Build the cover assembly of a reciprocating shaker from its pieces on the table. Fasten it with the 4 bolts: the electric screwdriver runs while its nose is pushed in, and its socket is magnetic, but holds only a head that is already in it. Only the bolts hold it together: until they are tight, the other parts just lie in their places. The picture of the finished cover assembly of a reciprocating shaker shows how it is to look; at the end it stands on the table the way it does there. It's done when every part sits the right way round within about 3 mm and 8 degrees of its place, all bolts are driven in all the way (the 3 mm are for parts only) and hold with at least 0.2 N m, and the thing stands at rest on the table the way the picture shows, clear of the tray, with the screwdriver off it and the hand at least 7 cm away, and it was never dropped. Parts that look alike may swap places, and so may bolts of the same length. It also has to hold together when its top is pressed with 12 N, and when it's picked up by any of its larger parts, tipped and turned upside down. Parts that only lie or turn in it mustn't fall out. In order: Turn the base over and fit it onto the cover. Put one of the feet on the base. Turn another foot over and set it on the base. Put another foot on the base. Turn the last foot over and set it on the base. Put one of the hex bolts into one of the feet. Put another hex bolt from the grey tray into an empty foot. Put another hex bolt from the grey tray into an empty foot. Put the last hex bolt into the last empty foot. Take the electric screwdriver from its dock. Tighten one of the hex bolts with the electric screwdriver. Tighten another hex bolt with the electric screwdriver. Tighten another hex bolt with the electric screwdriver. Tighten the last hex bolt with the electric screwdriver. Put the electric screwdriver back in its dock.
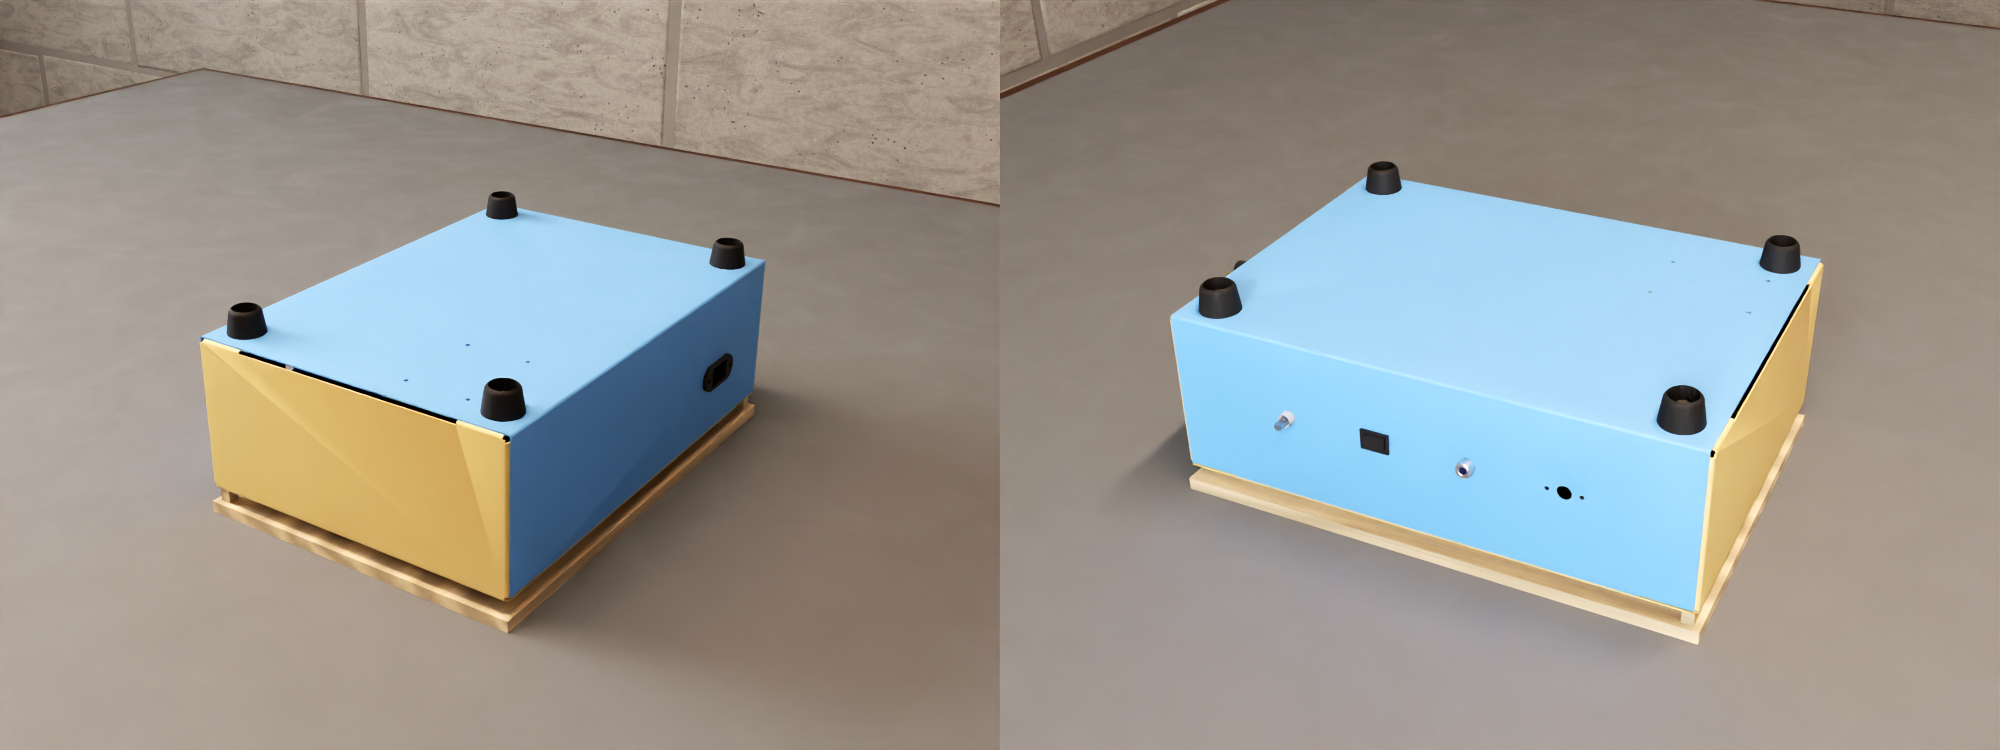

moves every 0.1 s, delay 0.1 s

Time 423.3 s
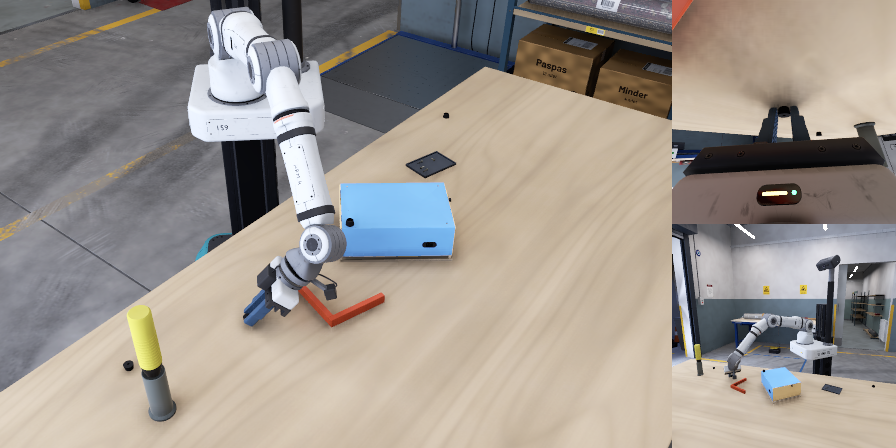C537 R455741495435575493512500401018e468639568

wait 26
R500500501500500499500
R500499501500500496500
R500497501501500492500
R500495500502500488500
R500495500502500484500
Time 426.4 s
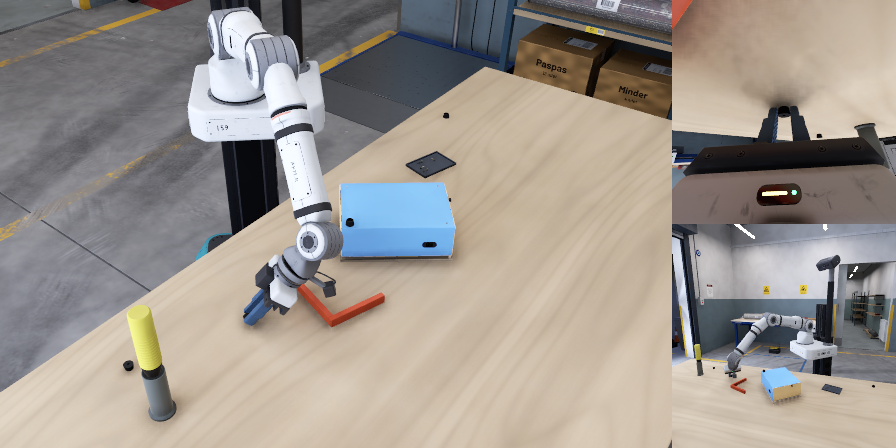C537 R455741495439579493512500401018e467636568

R499496501502500482500
R498497501502500481500
R499498500502500481500
R499499500502501481500
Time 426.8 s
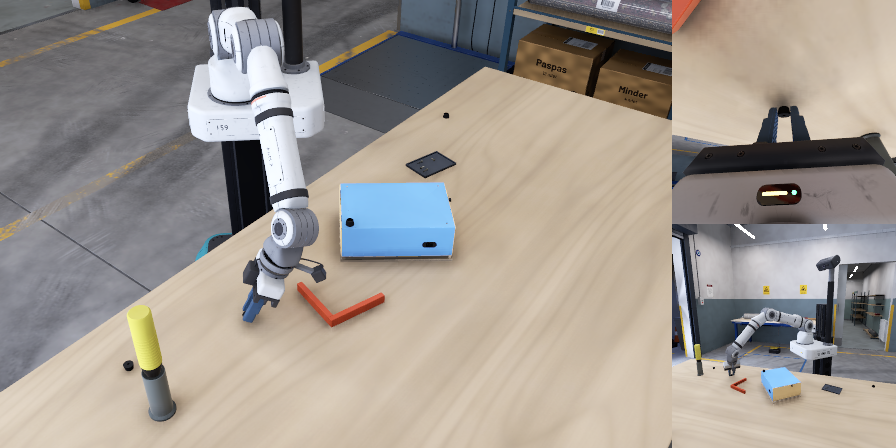C537 R455739495459591495512500401018e460628568

R499499500502501481500
R499500500503500481500
R500499500502500481500
R500500500502500481500
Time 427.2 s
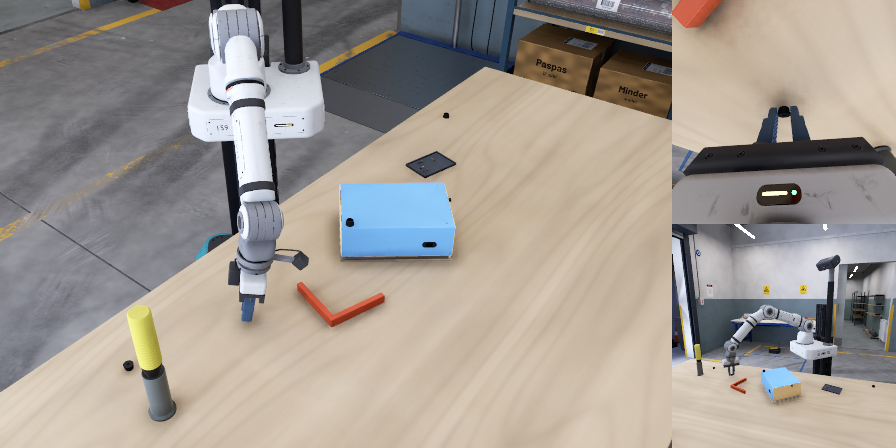C537 R454739495485599499511501401018e451623568

R500500501502500481500
R499500501502500481500
R499500500502500481500
R499500500502500481500
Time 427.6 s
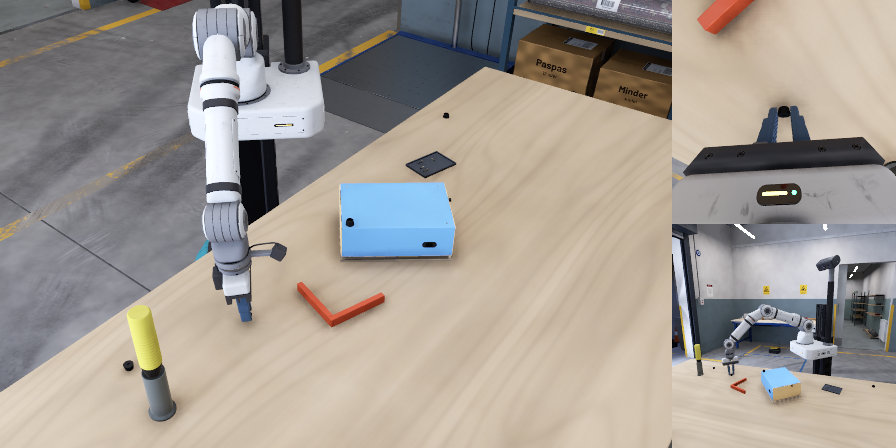C537 R454739495511599502512500401018e442623567

R499501500503500481500
R500501500502500481500
R500501500502500481500
R500501500502500481500
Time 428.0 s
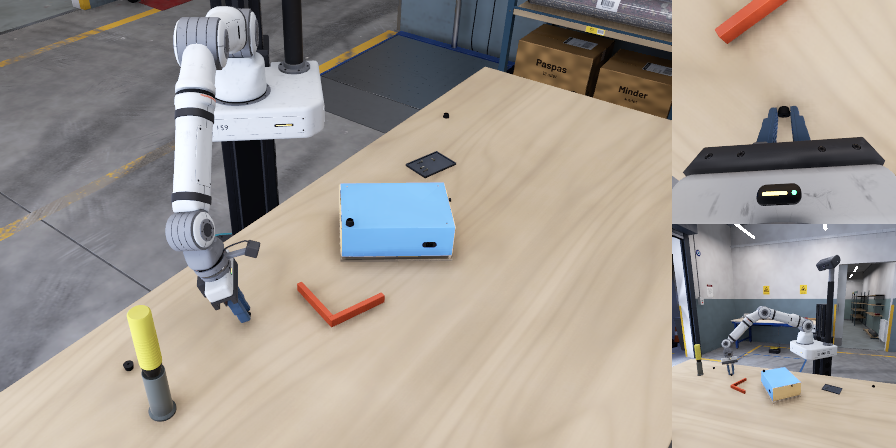C537 R454740495537593505512500401018e433627565

R500502500502500482500
R500503500501500484500
R500502500501500488500
R500501500501500493500
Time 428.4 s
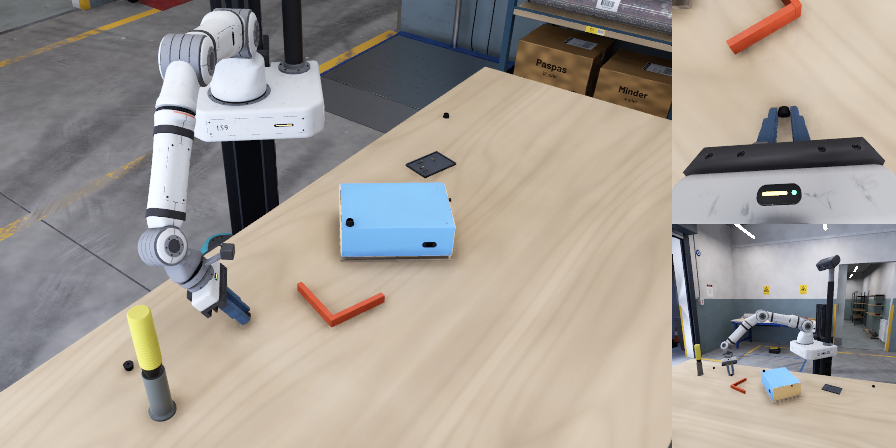C537 R454740495557582507512500401018e426635563

hold
R500501501500500500515
R500500501500500500509
hold
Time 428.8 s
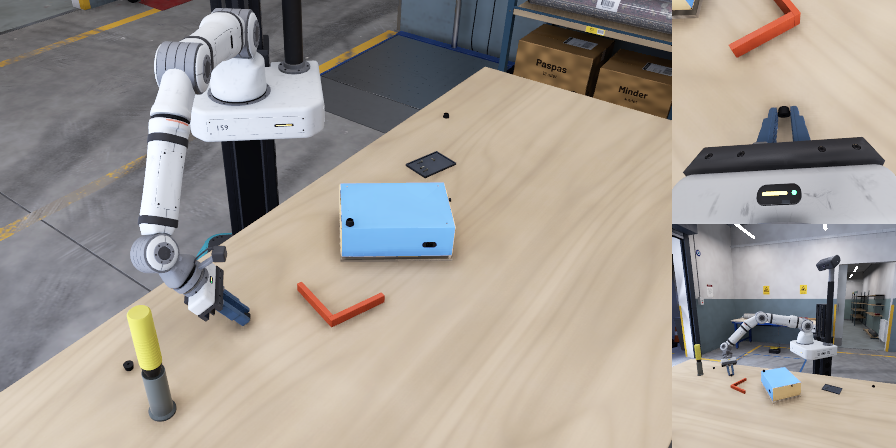C537 R454741495564576508512500401018e424638563

hold
hold
hold
hold
hold
hold
R500500500
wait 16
R500500500500500501500
R500500501500500504500
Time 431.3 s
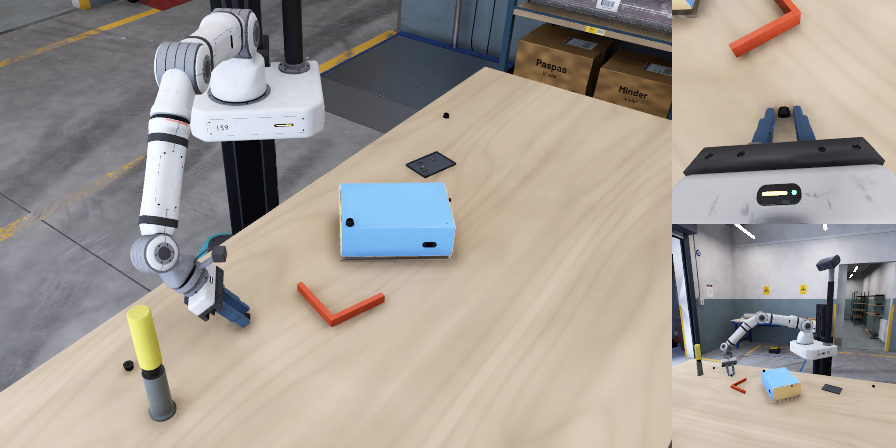C537 R454741495564576508512500401027e424638563

R501500501499500508500
R501500500498500513500
R501500500498500517500
R501500500498500519500
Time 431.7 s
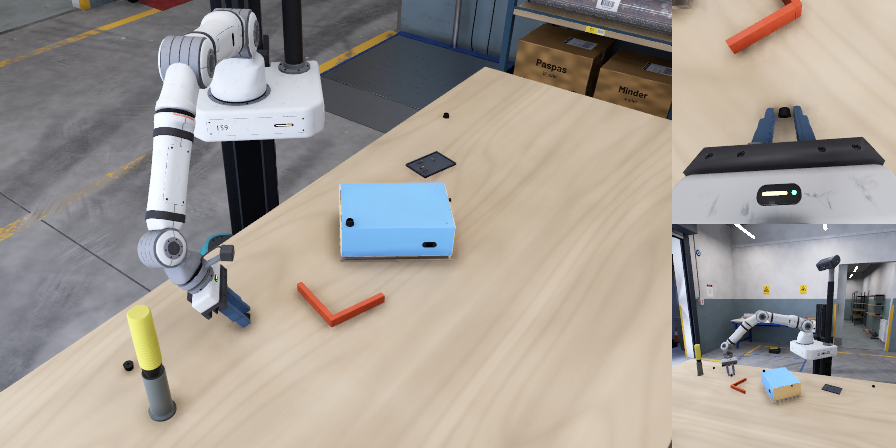C537 R454741495558581507512500401027e427634563

R502500501498501519500
R502501501498501520500
R502501500498500520500
R502501500498500520500
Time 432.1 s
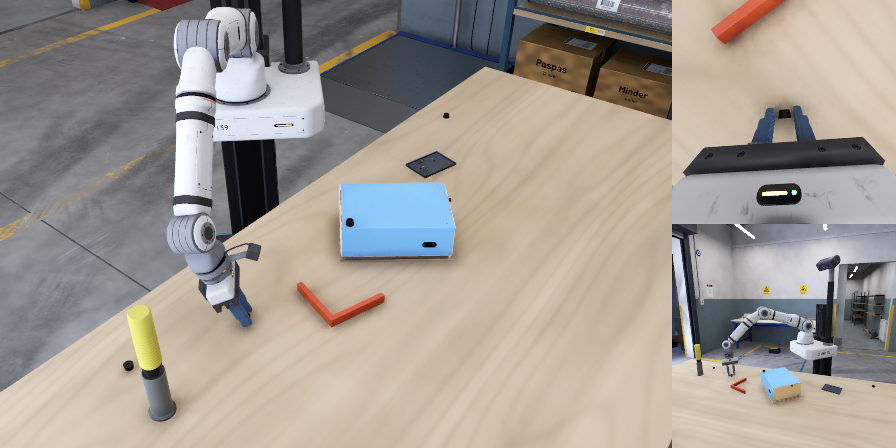C537 R455742495535594504511500401027e436627565

R502500500498500519500
R502500500498500519500
R501500500498500519500
R501501500498500519500
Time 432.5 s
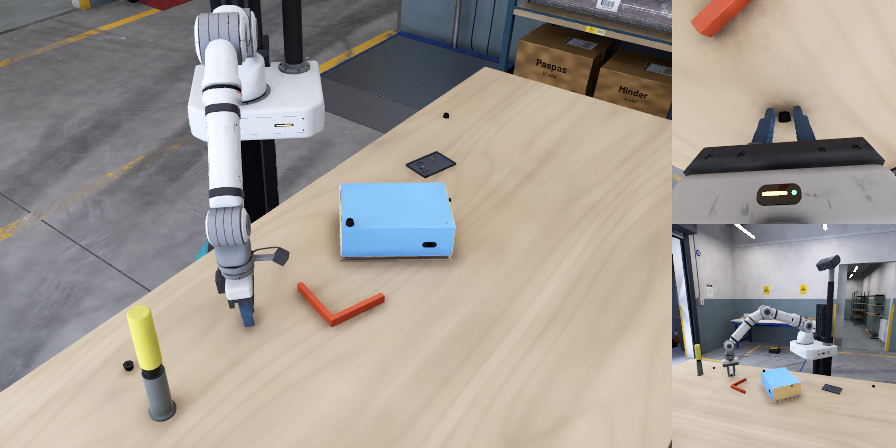C537 R456742495505600501511501401027e445624566

R501501500498500518500
R501501500498500514500
R500500501499500509500
R499500501499500505500
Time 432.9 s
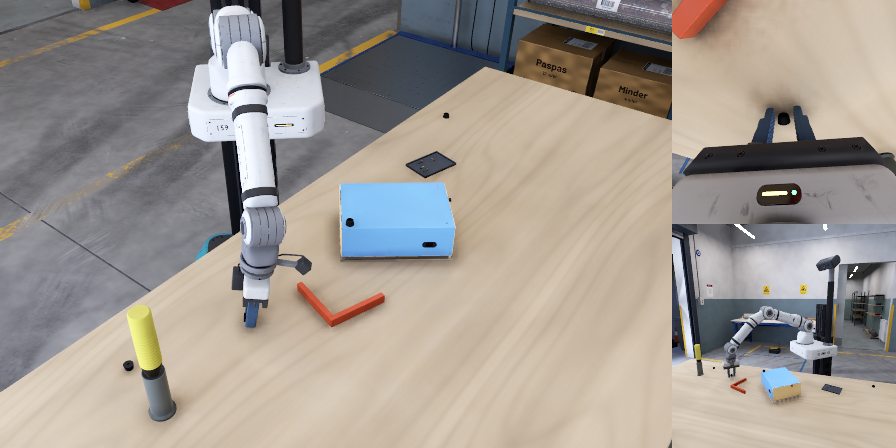C537 R456742495481598498511500401027e453626567

hold
R501500500
R500499500500500500485
hold
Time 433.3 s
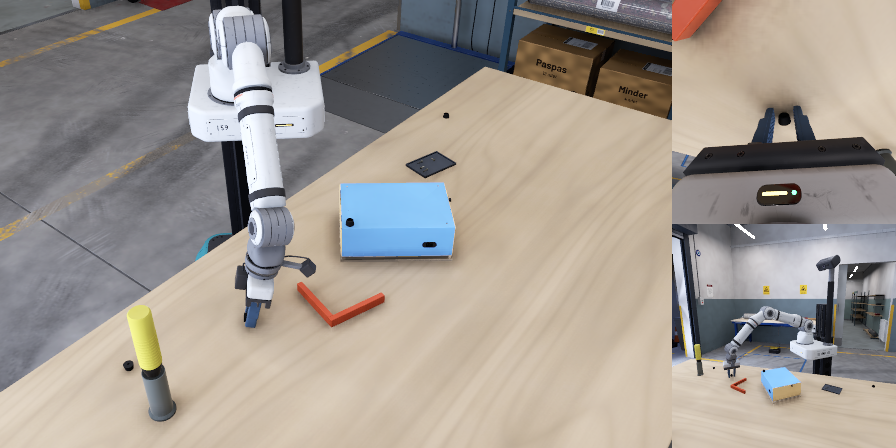C537 R456742495476597497511500401027e455626567

hold
hold
hold
R500500500500500500493
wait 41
R500497501500500499500
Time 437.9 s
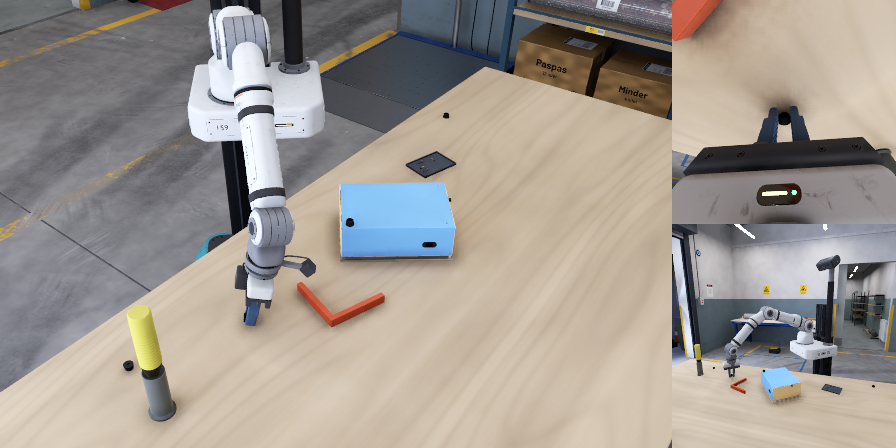C537 R456742495476597497511500401017e455626567

R501493502
R502486505502499497500
R505480509503498494500
R508475513504498490500
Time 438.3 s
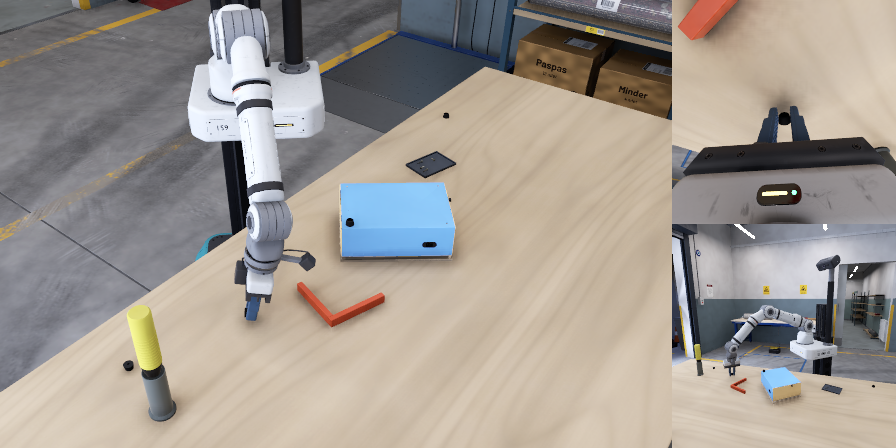C537 R457739496479598499512501401017e454624568

R511473519506497486500
R514474525507496484500
R516476530507496483500
R519479533507496482500
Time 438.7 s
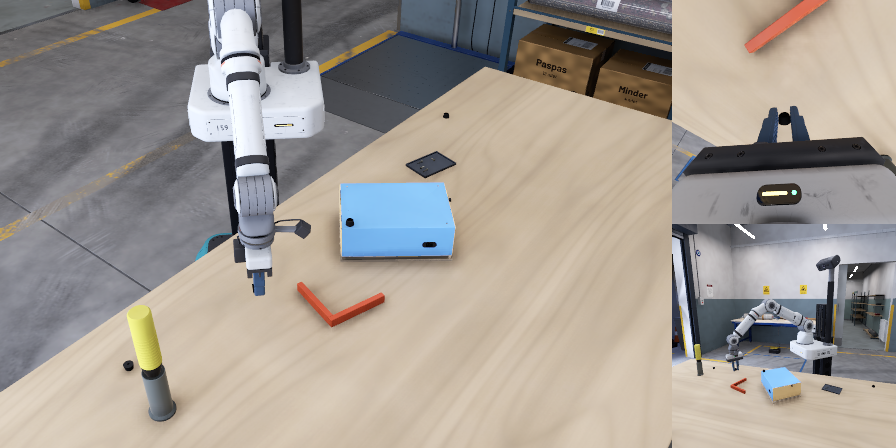C537 R462728505498600505517506402017e450612572

R521480534508496482500
R521483534508496482500
R521484534508496482500
R520486535508496481500
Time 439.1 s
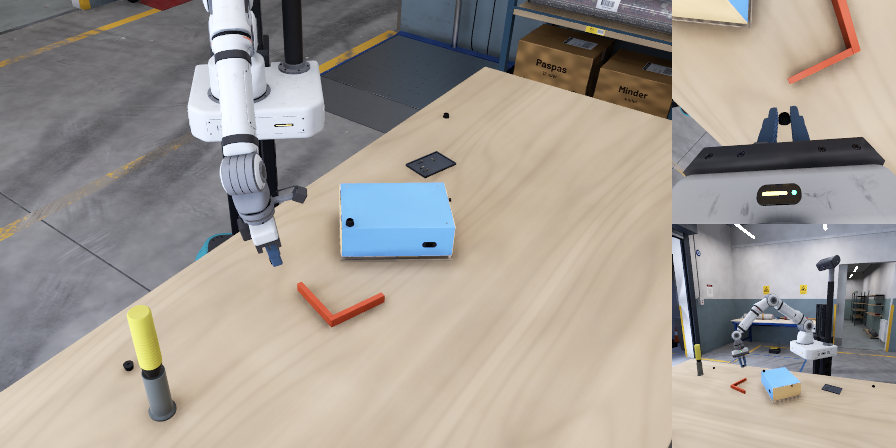C537 R470721518522596516524510404017e447603577

R519486535508495481500
R519487535508495482500
R519487535508496482500
R519488535507496482500
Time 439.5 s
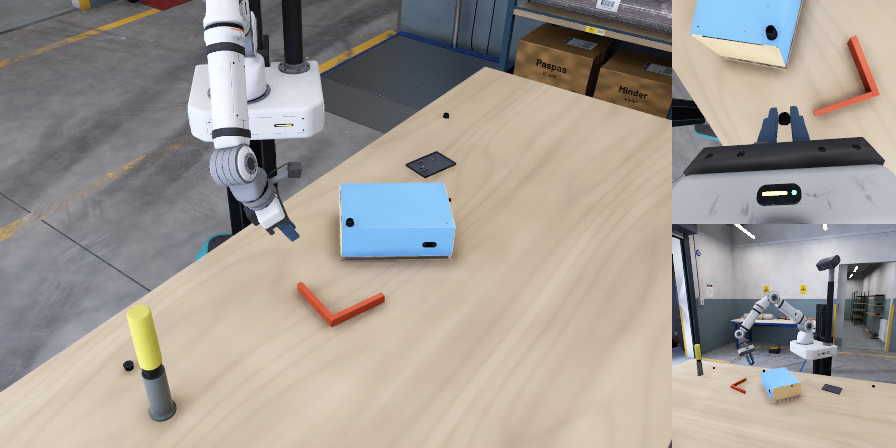C537 R478715533544585528534513407017e444598580

R519489535507496481500
R520489536508496482500
R519488535508496482500
R520488534507495482500
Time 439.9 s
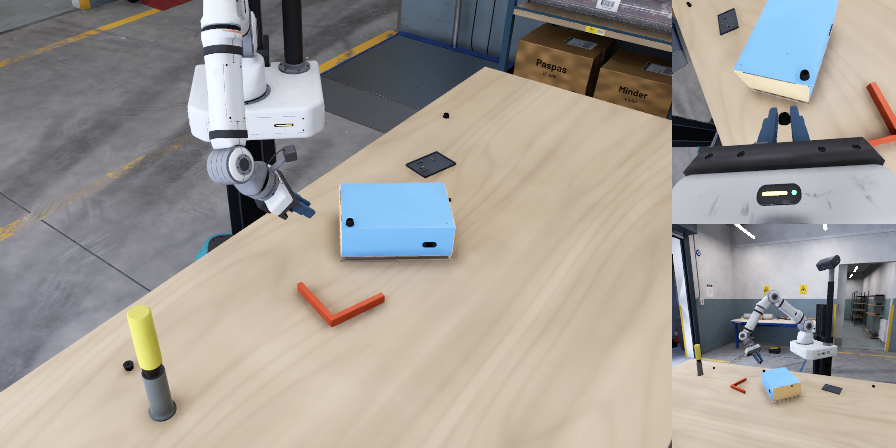C537 R486710547562568538542513410017e443597581

R521490534507495482500
R522493536508495482500
R522495537508496482500
R521495536508496482500
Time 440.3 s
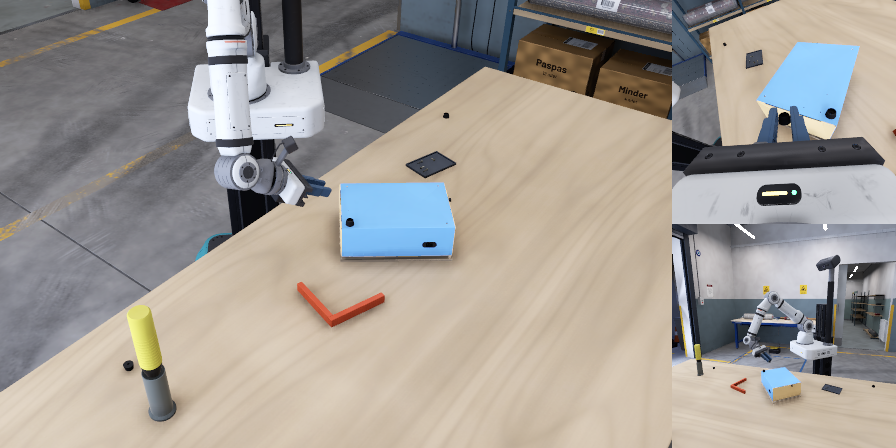C537 R495707561574547549551510414017e445598580

R520495535507496482500
R520501532507496482500
R518508528507496484500
R513514522506497487500
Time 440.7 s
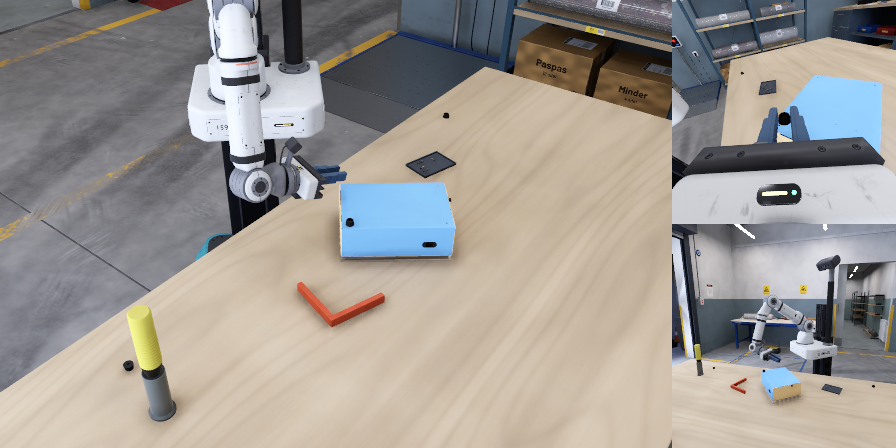C537 R503706575580522556557504418017e449605576

R508517516504498490500
R504517510502499494500
R502515505501499497500
R501510502
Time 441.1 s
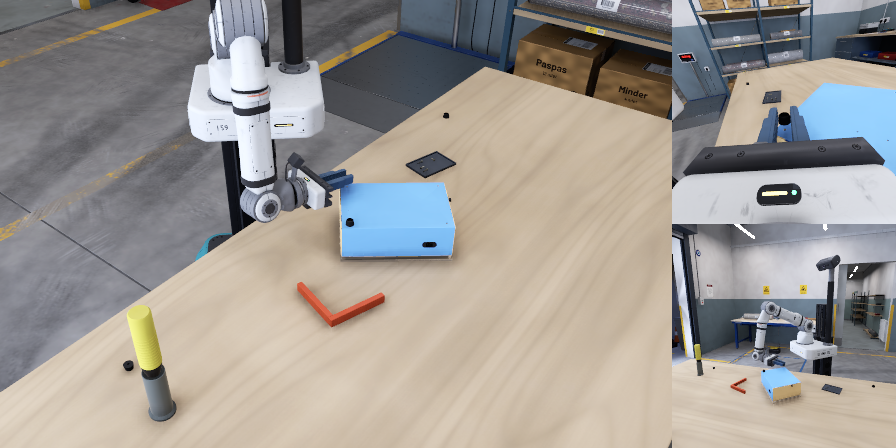C537 R506713581580509559560501420017e454617571

R500506501
R500503501
hold
hold
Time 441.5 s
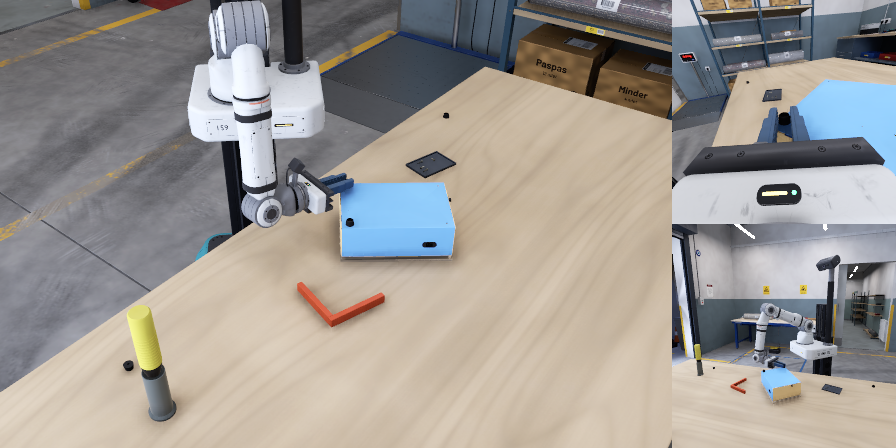C537 R506715581580508560560501420017e454620569

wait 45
R500500500
R499502500
R499503500
R500503500
R501503500
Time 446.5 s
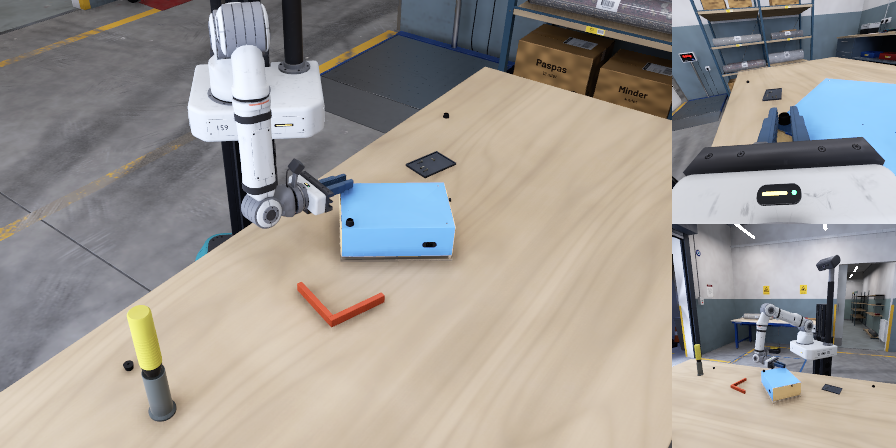C537 R506716581580508560560501420017e454621569

hold
R500501500
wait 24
R499500501
hold
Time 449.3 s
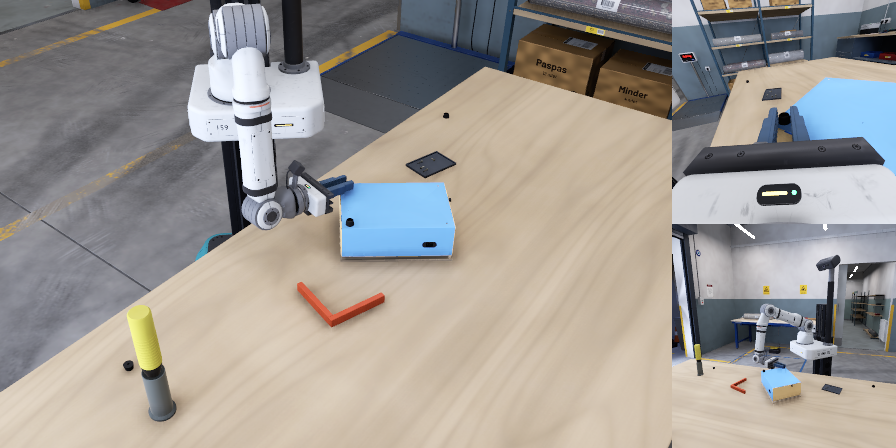C537 R506717581580508560560501420017e455622569

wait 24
R500500500500500500514
R500500500500500500510
hold
hold
hold
hold
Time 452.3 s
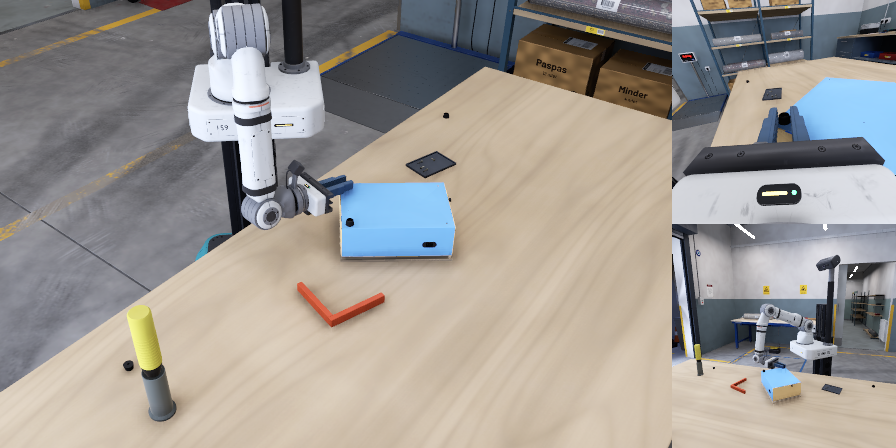C537 R506717582580508560560501420017e454622569

hold
hold
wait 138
R500499500
R500496500
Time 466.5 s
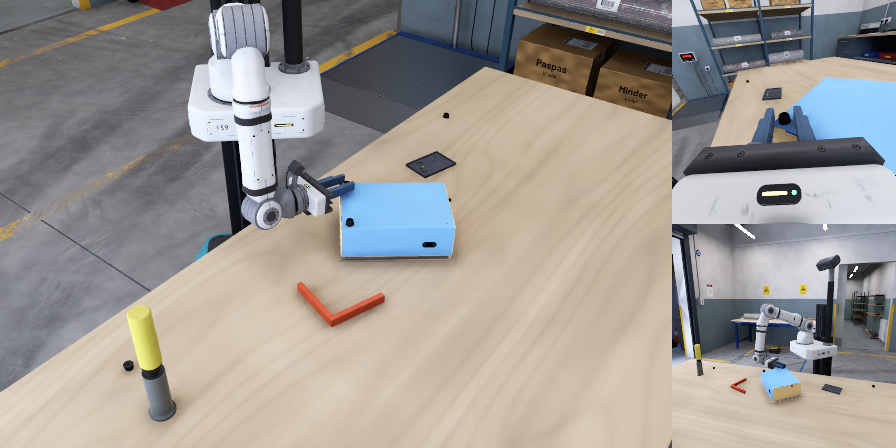C537 R506717581580508560560501420027e454622569

R501492502499500500505
R505486507497499501500
R509482513495497502500
R513481522492494503497
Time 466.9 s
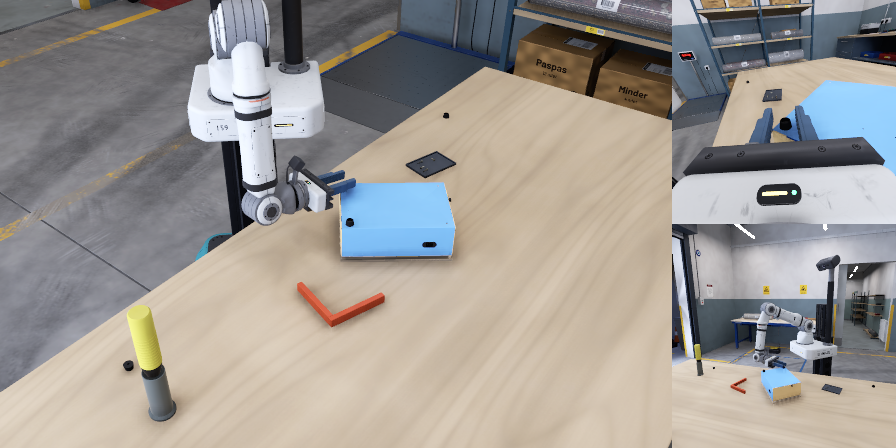C537 R506715582580509560560501420032e455618571

R516483531489492503500
R522488539487490504500
R526495545485489504500
R528500549485489504500
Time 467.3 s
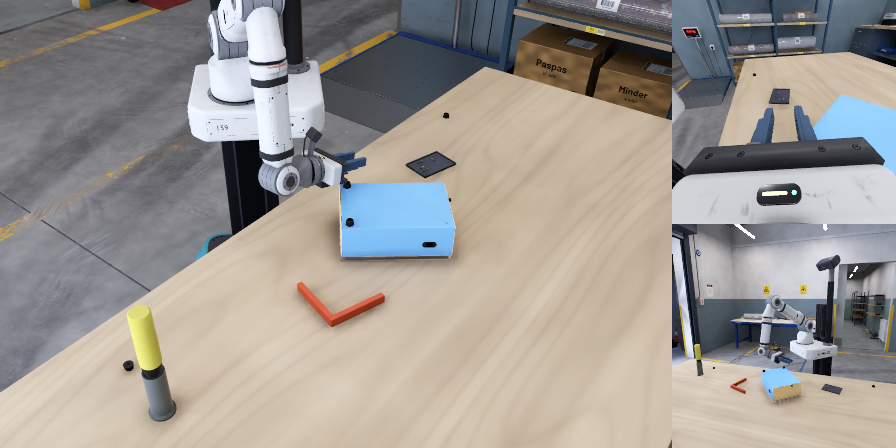C537 R514707594572522565568492427029e463604580

R528502551485489504500
R527502550484489505500
R526503547484489505500
R526504546484489505500
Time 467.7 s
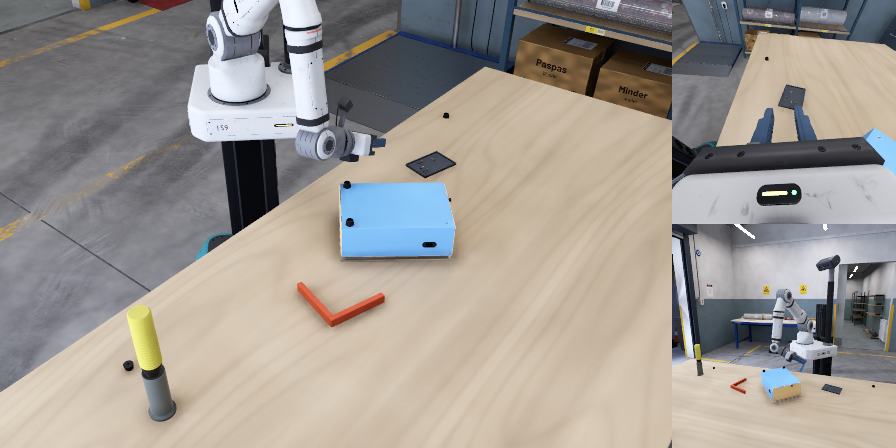C537 R524707612561538569578483440029e477594595

R527505546485489504500
R528505546485489504500
R527506547484489504500
R526506547484489504500
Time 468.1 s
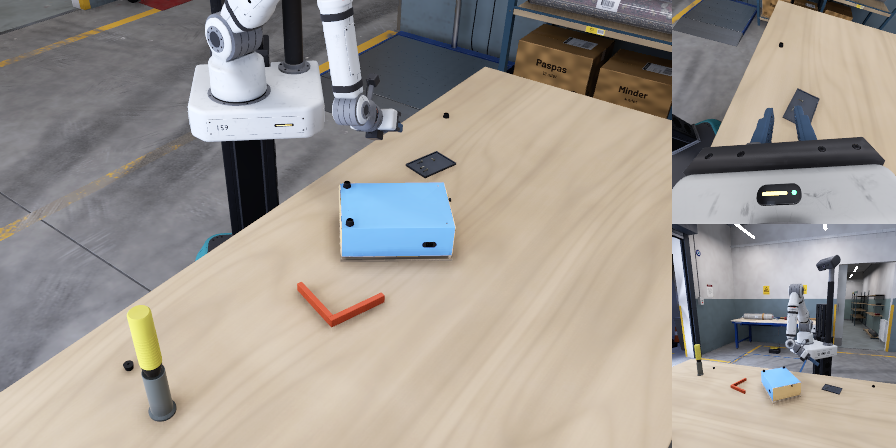C537 R535709632548557567588477458029e488586614

R524506547485489504500
R525506546485490504500
R526507546485490504500
R527508546485489504500
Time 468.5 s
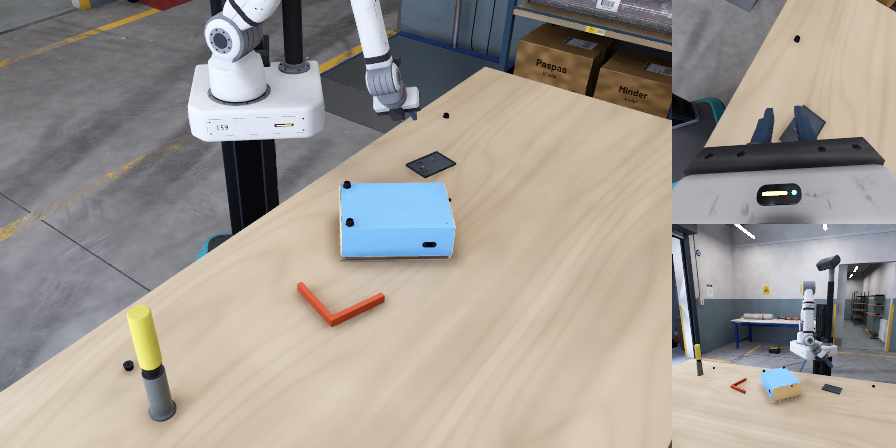C537 R547712653532576557595475480029e496582634

R527510545485489504500
R526510544486490504500
R525509542486491504500
R524509539487491503500
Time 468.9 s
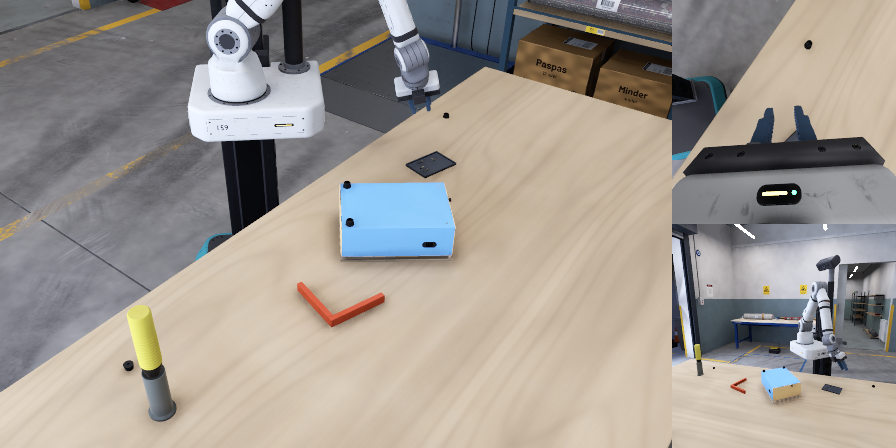C537 R558716672519588543598479500029e502583652

R523509536488492503500
R522511535488492503500
R522512536488491503500
R522515539488491503500
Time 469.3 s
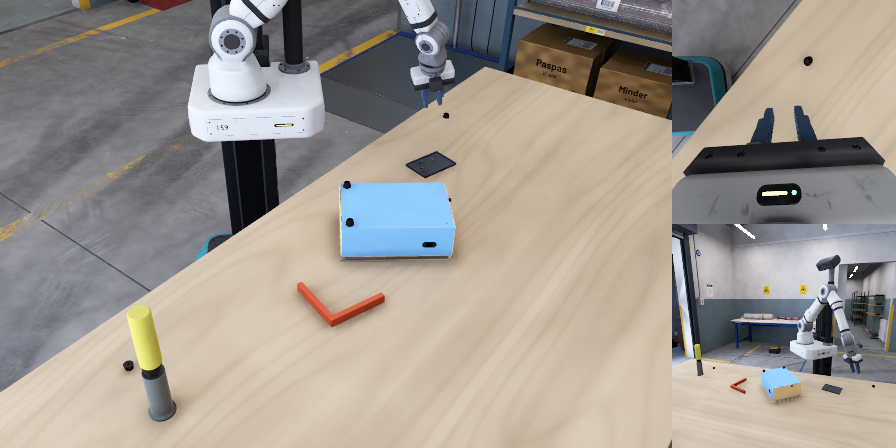C537 R567720686511595530598485513029e508589667

R522517540487491503500
R520521537487491503500
R517523531488492503500
R512524522490494502500
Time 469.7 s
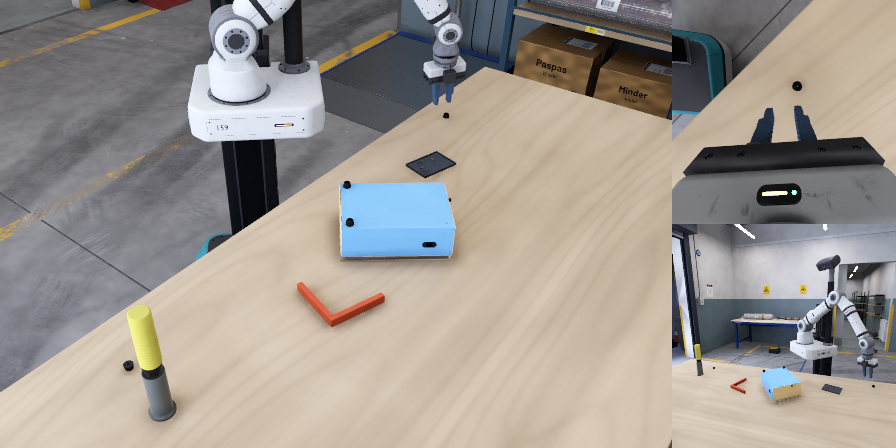C537 R577728703503599511595494530029e515600681

R509522514493496501500
R505517507
R502510502499499500500
R500504500
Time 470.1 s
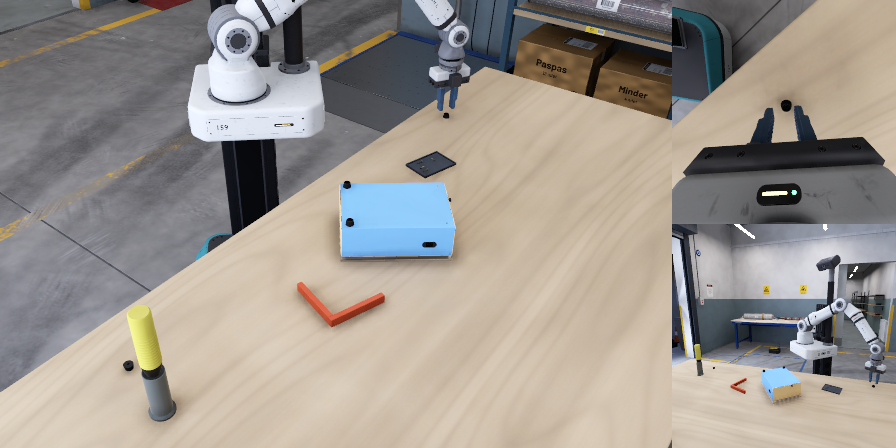C537 R581737710500600500593500536029e519611689

hold
hold
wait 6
R500500500
hold
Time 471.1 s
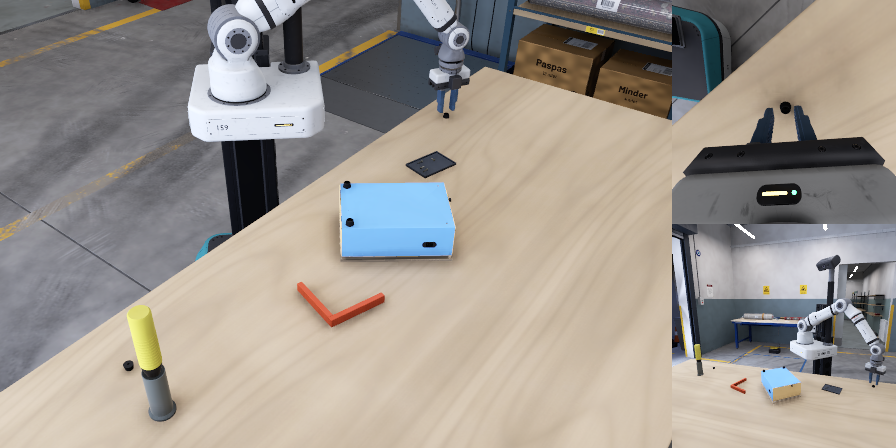C537 R581738710500600500593500537029e519612689

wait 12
R500500500
R500501500
R500503500
R501506500
R501508500
R501509500
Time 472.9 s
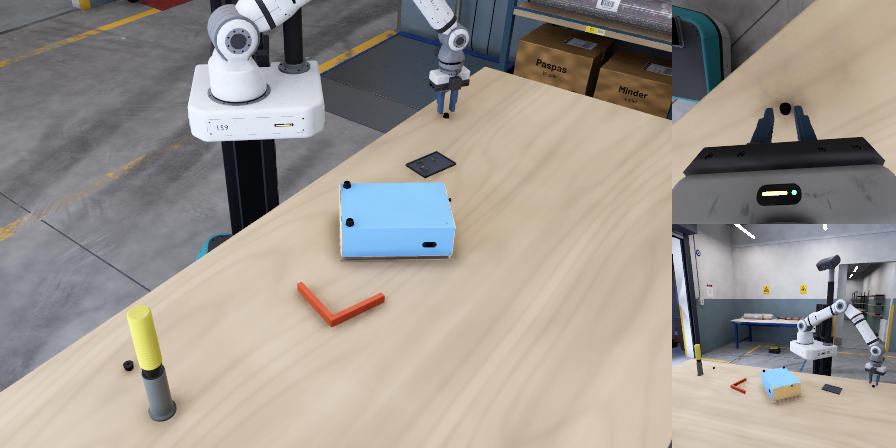C537 R581739710500600500593500537029e520613690

R501508500
R501506500
hold
R500501500
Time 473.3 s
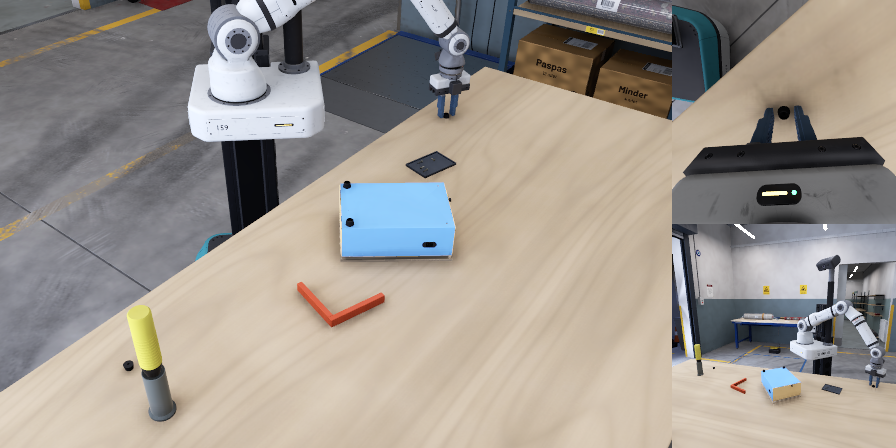C537 R581742710500600500593500537029e521616690

R500501500500500500483
hold
hold
hold
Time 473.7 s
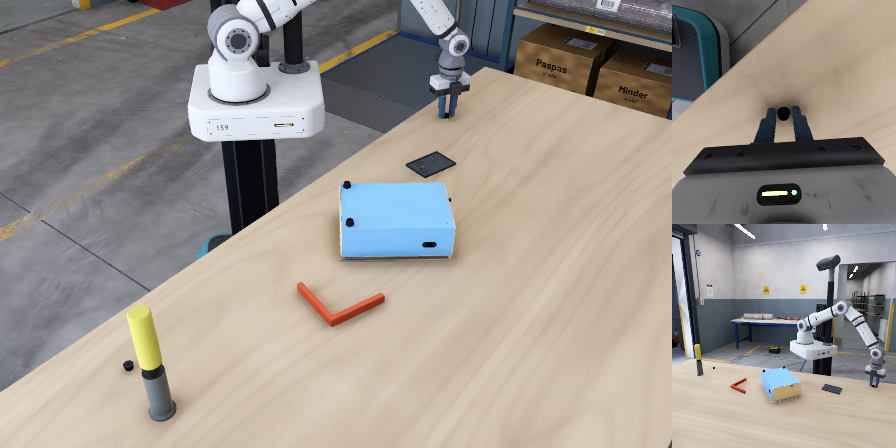C537 R582743710500600500593500537023e521616690

hold
hold
R500499500500500500492
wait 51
R500499500
R500496500
R499491498
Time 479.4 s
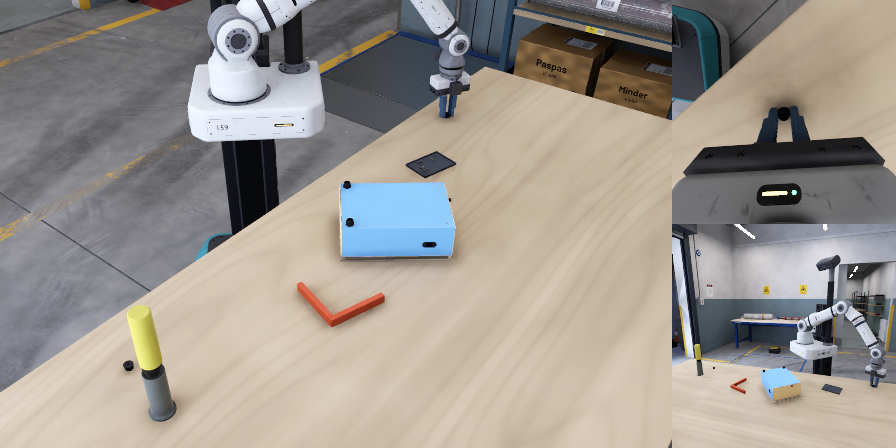C537 R582743710500600500593500537017e521616690

R498484493
R498478485
R497474475
R495473465
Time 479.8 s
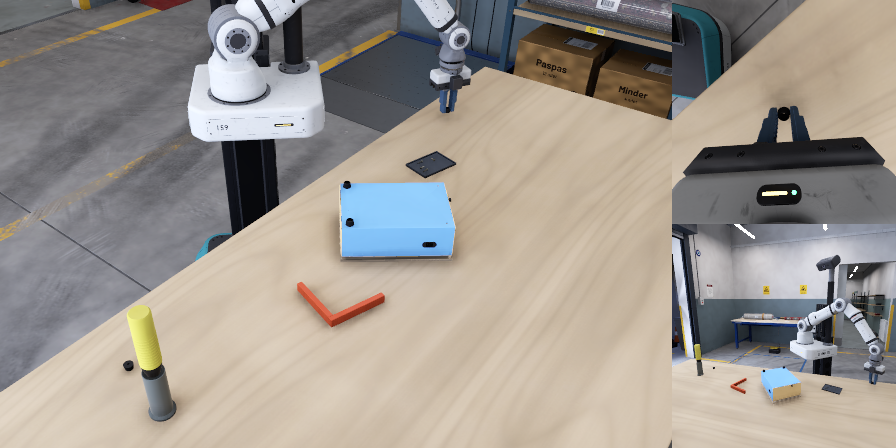C537 R581735706500600500593500537017e519611688

R493474456
R492477451
R491479449499500501500
R490480449
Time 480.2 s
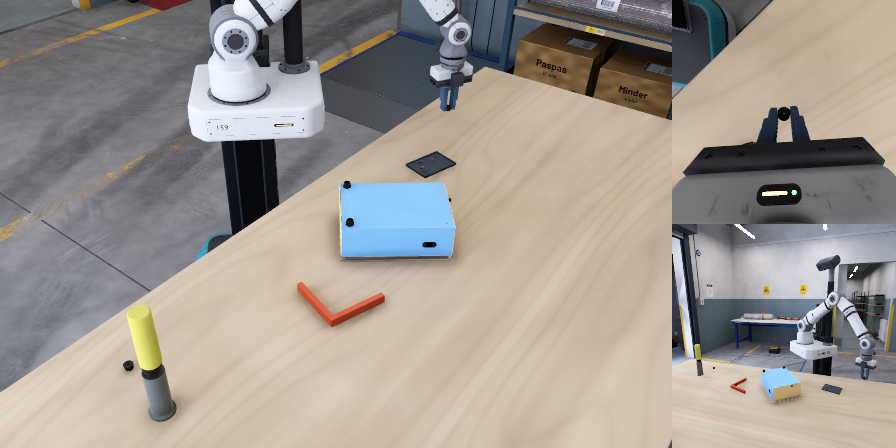C537 R578725688500600500593500537017e515600677

R490483450
R490487450
R491490450
R491490449
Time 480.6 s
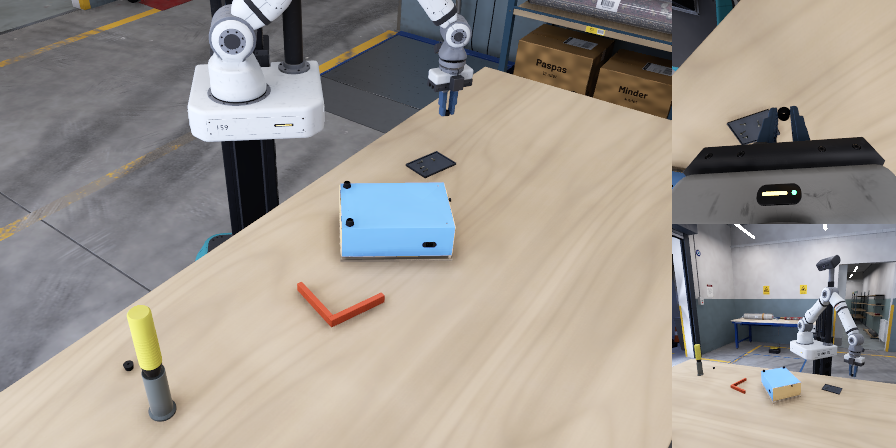C537 R574719668499600500593501537017e511593666

R490490448
R491490448499500500500
R490491449
R489490449
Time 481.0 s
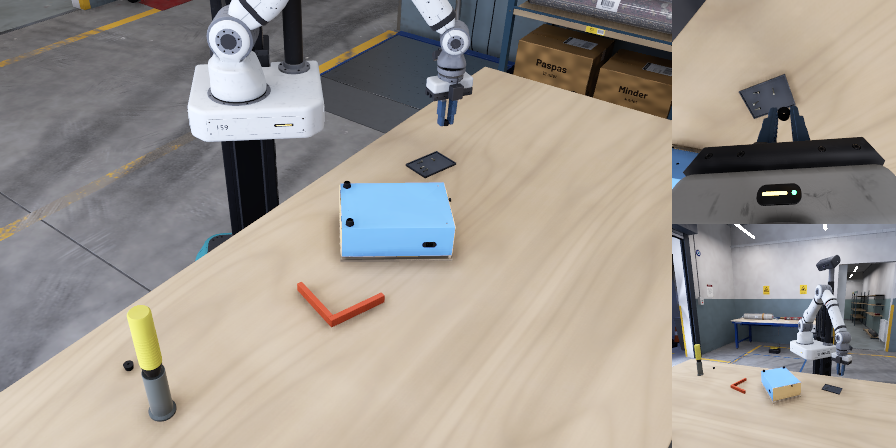C537 R570715646499600500593501537017e508589654

R488488448
R489489448499500501500
R490491449
R491494450
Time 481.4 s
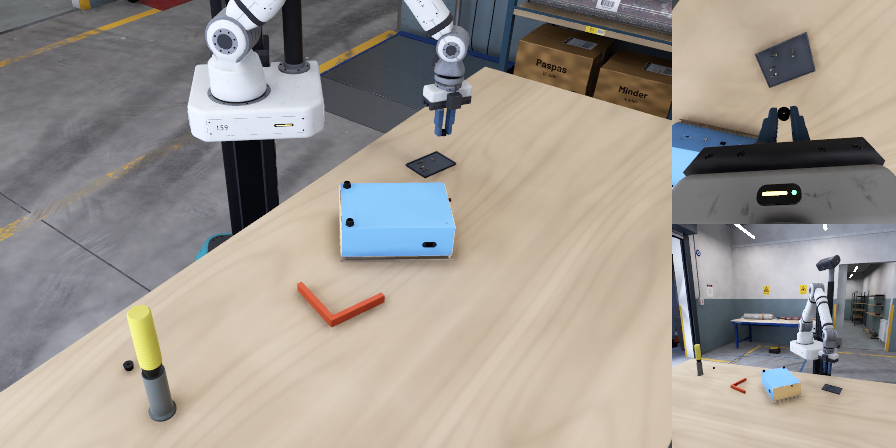C537 R566711628499600499593501537017e503586644

R490494449
R489494449
R490496450
R492500451
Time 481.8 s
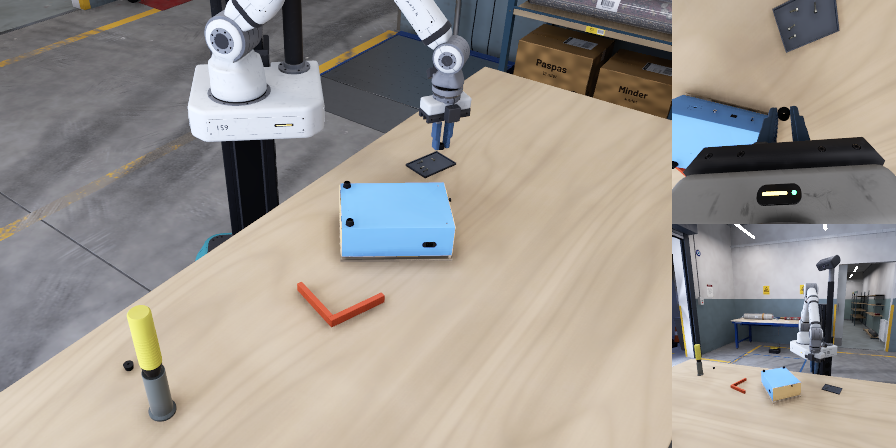C537 R561708604499600499593502537017e500586633

R493505453
R494509459
R495513469499500500500
R497516479
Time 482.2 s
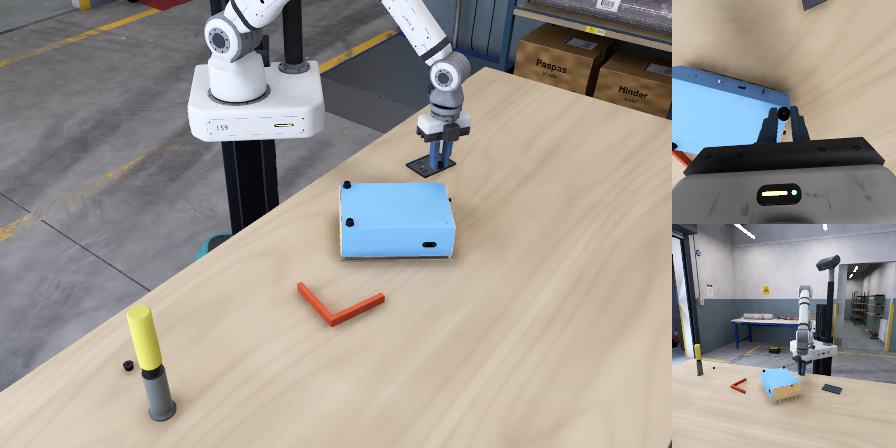C537 R559711586498600499593502537017e499590623

R498516489
R499514495
R500509499
R500505500
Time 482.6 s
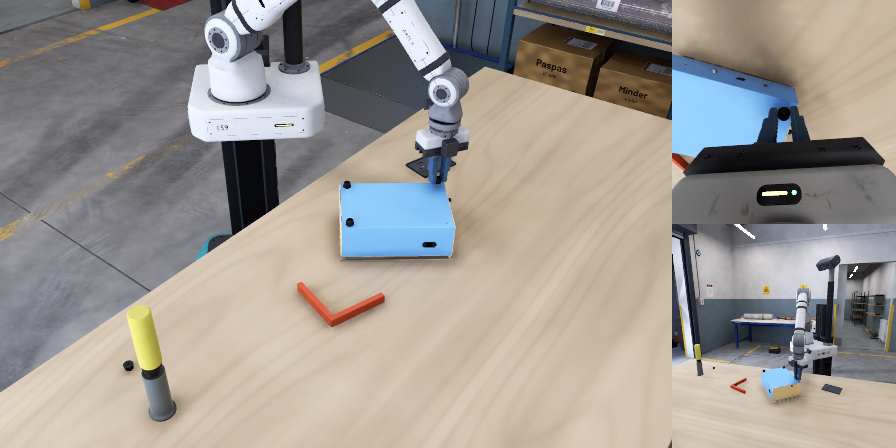C537 R558717582498600498593502537017e501594619

R500502501
hold
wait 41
R500501500
R501502501
